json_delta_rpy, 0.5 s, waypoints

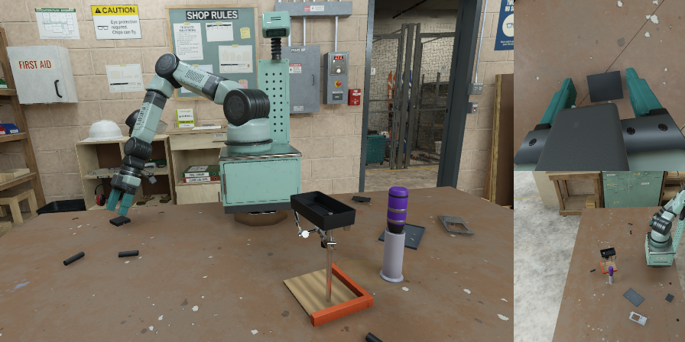R -16 -500 53, 38 -32 -87, -66 -75 -1, 72. Camera 917 -73 391, -97 7 -24, 8 100 -4

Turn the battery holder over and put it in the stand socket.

{"arm": {"position": {"x": -8.3, "y": -0.4, "z": -9.9}, "rotation": {"roll": -0.1, "pitch": -0.2, "yaw": -0.7}}}
